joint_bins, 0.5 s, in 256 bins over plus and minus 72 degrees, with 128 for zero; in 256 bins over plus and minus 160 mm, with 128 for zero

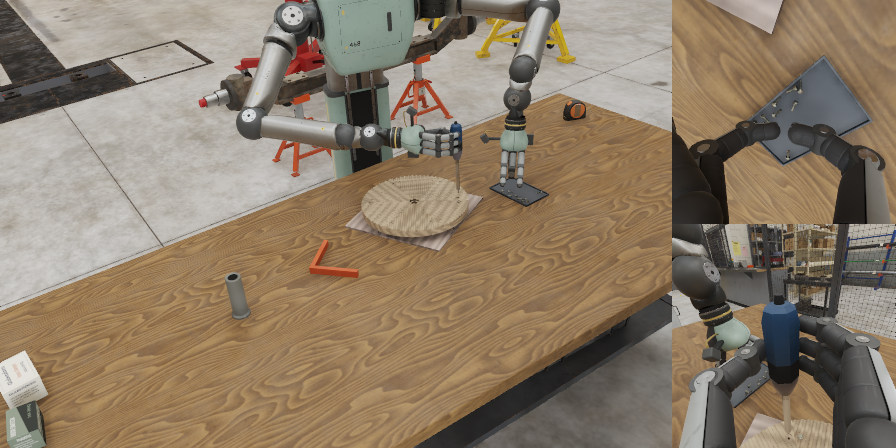R joints 43 38 -73 106 5 -1 140, 580 81 990, 50 87 -1, 87 -50 3, 25, tips 0 -23 145, 23 20 147, 0 19 146, -23 19 146. L joints 85 51 -104 97 -59 -7 105, 566 264 817, 17 -14 -97, -86 47 -22, 6, tips 0 13 129, 23 -102 129, 0 -11 131, -23 -102 129. Torso joints 723. Base. Camera 2112 -591 1801, -83 17 -53, 27 96 -11

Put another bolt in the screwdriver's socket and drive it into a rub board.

126 127 128 125 129 131 126 20 128 128 128 128 128 128 128 128 128 128 128 128 123 126 127 123 132 126 123 14 128 128 128 128 128 128 128 128 128 128 128 128 128 128 128 128
